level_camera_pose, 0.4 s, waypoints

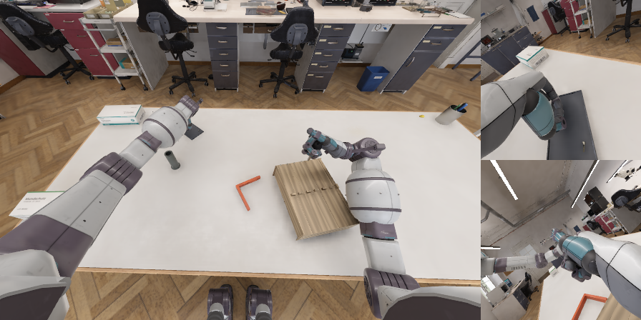R 218 451 331, -79 16 -59, -60 -31 73, 0, tips 86 116 98, 31 45 89, 7 37 75. L -339 696 750, 4 100 8, 91 -1 -42, 0, tips 24 -49 133, 28 -65 135, 8 -55 82. Base. Camera 714, 0 81 59, 100 0 0
R555613333421516441440469573000t500500500i500500500m500500500 L415674437504600508591499458000t500500500i500500500m500500500 B500500500

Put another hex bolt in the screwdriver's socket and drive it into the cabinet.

R555613333421517441439469573000t497502501i501501494m501504498 L424668431498599514581510442000t501497499i501504498m500500498
